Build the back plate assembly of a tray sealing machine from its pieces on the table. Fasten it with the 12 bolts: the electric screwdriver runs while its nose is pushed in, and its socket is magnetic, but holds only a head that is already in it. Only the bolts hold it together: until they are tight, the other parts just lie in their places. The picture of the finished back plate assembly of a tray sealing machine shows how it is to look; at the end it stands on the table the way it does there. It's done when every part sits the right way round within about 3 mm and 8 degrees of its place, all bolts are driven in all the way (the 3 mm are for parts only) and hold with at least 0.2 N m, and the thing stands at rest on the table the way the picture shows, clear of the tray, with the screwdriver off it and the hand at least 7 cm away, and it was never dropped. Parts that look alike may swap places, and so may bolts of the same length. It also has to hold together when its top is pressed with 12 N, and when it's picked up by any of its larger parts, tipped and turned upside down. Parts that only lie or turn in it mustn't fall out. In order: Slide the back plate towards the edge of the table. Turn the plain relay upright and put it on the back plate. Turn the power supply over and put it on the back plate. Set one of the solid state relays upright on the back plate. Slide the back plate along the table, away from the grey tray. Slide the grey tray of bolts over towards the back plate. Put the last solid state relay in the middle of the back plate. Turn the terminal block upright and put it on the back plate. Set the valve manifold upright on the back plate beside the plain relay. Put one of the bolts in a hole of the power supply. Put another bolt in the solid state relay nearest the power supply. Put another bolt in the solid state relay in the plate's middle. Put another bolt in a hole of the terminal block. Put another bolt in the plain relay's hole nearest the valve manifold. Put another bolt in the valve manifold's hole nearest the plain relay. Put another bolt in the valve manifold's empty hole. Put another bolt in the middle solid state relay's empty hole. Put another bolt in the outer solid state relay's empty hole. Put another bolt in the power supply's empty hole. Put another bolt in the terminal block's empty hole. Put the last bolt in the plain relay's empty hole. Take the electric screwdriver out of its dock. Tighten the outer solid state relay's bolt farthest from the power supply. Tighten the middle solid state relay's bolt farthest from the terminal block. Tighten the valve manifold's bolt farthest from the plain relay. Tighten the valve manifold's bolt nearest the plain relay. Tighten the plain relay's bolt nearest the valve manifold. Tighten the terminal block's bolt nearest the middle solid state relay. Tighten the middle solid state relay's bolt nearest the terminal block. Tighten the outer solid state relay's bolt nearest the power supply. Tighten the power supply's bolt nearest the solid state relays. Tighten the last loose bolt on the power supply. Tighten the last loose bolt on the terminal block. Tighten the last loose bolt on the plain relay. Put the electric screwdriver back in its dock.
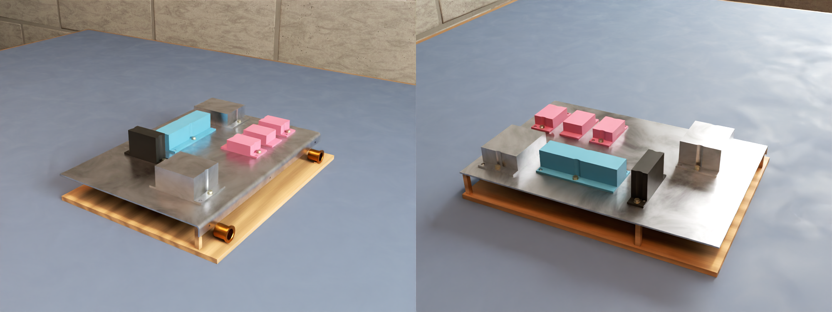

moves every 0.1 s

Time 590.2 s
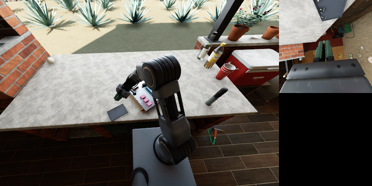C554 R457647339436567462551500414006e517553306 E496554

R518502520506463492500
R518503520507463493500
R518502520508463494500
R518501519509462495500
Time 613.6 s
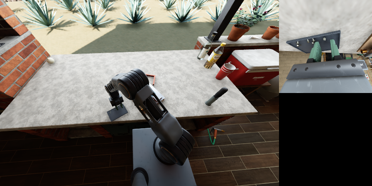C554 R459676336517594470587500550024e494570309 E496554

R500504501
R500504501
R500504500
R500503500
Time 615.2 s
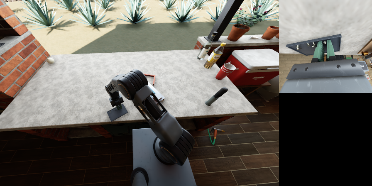C554 R458678337517594470587500549012e493572309 E496554

hold
hold
hold
hold
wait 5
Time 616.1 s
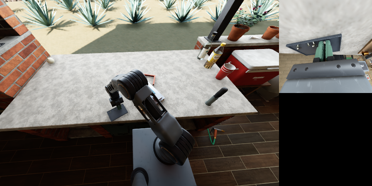C554 R458678336517594470587500549006e493572309 E496554

hold
R500499500
R501497500
R503495498
R507494492
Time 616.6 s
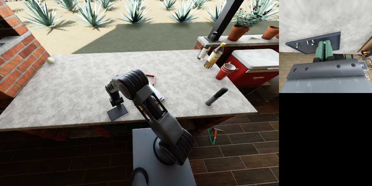C554 R459677336517594470587500549006e494571309 E496554

R510495488
R510498487
R510501488
R506503493
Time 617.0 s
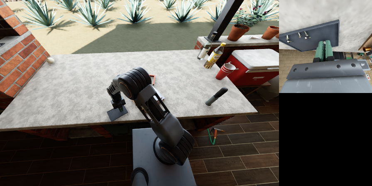C554 R464676330517594470587500549006e496566306 E496554

R503503497
hold
hold
R500500500
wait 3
R500501500
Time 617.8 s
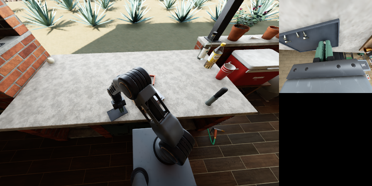C554 R464677330517594470587500549006e496566306 E496554

R500503500
R500503500
R500502500
R500502500
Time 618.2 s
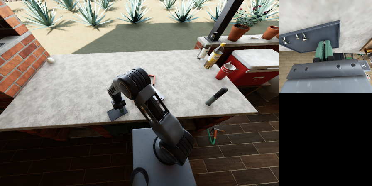C554 R464678330517594470587500549006e495567307 E496554

R500502500
R500500500
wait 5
R501500500500500500514
R501500500500500500506
hold
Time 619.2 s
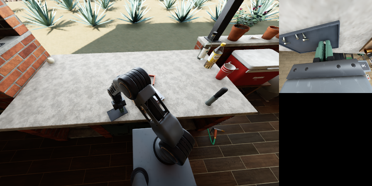C554 R464678330517594470587500549009e495567307 E496554

hold
hold
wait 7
R500499500499500499500
R500497500
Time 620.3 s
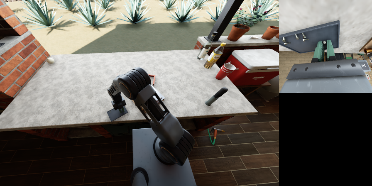C554 R464678330517594469587500549012e495567307 E496554

R500495500497500498500
R500493500492500496522
R499492501486500493500
R499492501481500490500
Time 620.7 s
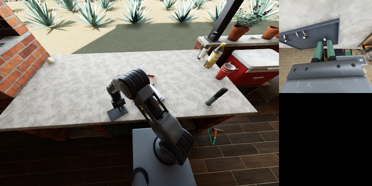C554 R464675330523588459587500549017e494570309 E496554

R500494501477500487500
R500495502475500486500
R499496502476500486500
R499497501479500488500
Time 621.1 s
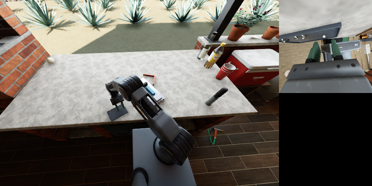C554 R463672331538563432587500549034e489588317 E496554

R500499500484500491500
R501499500490500494500
R500499500495500497500
R500500500
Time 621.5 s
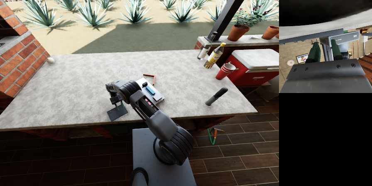C554 R463672331544547423587500549034e488598320 E496554

hold
hold
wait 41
R500500500500500500478
R501501500500497500500
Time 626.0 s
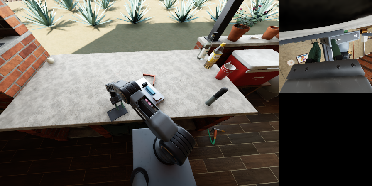C554 R463672331544547423587500549034e488599320 E496554

R501502500499495500500
R501503500500494500500
R501503500500494500500
R501503499
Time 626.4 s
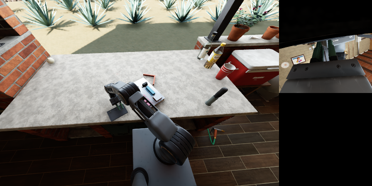C554 R464673331550546427583500556017e486600319 E496554

R500504499
R501505500
R500504500
R500503500
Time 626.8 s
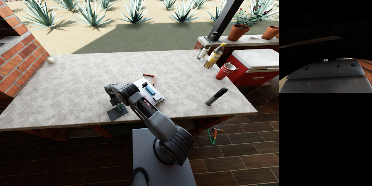C554 R464675331551546427582500557012e486602319 E496554

R500502500
hold
R500501500
R500502500
R500500500500500500488
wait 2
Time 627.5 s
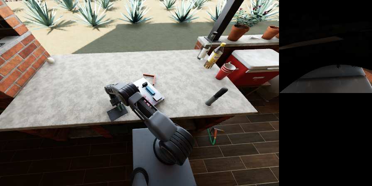C554 R464676331551546427582500557012e486602319 E496554

hold
hold
hold
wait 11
R501499500
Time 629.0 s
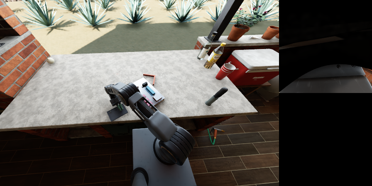C554 R464676331551546427582500557006e486602319 E496554

R501497501501501500500
R502494503502503501500
R503492508505508503500
R506490514509514505500
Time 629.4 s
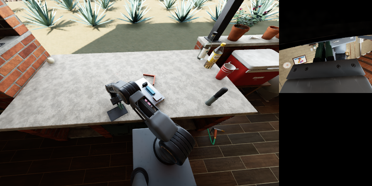C554 R465674332548548426584500554006e488598320 E496554

R509488521514521507500
R510488526517525507500
R510489529520528505500
R510490530521529503500
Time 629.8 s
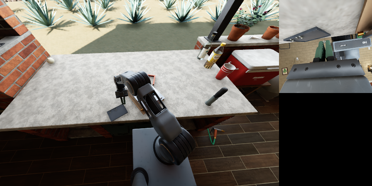C554 R468669343514571430598499518006e500582322 E496554

R510490531522529501500
R509492531522529499500
R508495531522529496500
R508497532521529494500
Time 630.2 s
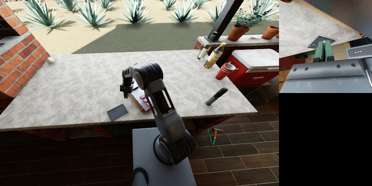C554 R472665357489590457597499474006e510569319 E496554

R508498533520530492500
R508499533519529490500
R508501532518528488500
R506503529515525487500
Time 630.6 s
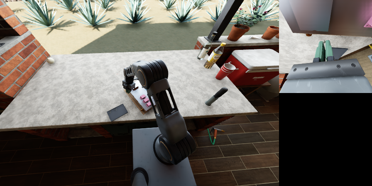C554 R475665369489598486579500439006e512565317 E496554

R504504524511519489500
R503505517507513492500
R502505509504507496500
R501504503501503498500
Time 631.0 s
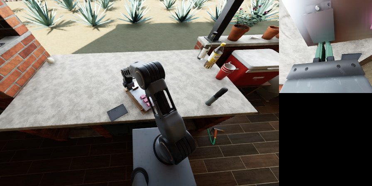C554 R477667379502600501560500420006e510567318 E496554

R500502500500501499500
hold
hold
hold
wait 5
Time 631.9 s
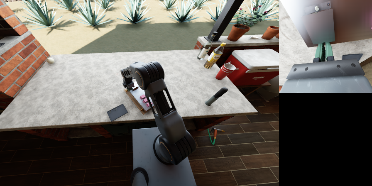C554 R477668379503600502559500419006e509568318 E496554

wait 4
R501501500
R502502501
R503503501
R502503501
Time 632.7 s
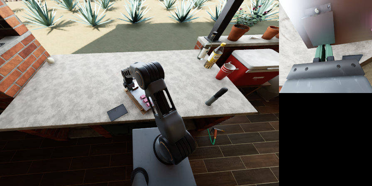C554 R478669379503600502559500419006e510568319 E496554

R500503500
R500503500
R500502500
R500502500
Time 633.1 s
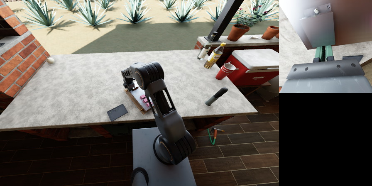C554 R478669379503600502559500419006e509569319 E496554

R500503500
hold
R500502500
hold
